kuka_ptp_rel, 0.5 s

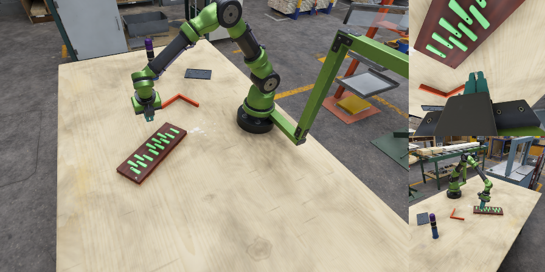R joints 6 31 2 96 -43 64 -94, 443 -104 855, -1 -33 -94, 100 -3 0, 6. Camera 520 583 1430, -29 -63 -72, -91 41 1

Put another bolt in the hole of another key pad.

PTP_REL {A1 -3.93, A2 9.26, A3 5.47, A4 -14.85, A5 4.28, A6 7.01, A7 -3.41}
GRIP(0.0)
